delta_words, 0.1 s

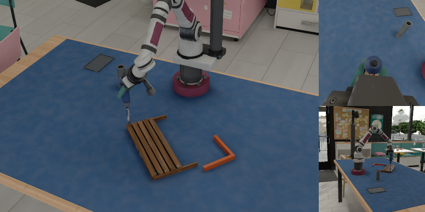R -193 953 1313, -41 81 41, 70 0 71, 30. Camera 1130, -3 61 79, 100 6 0

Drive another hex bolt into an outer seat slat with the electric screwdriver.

R down 1 tipaway 0 close 30
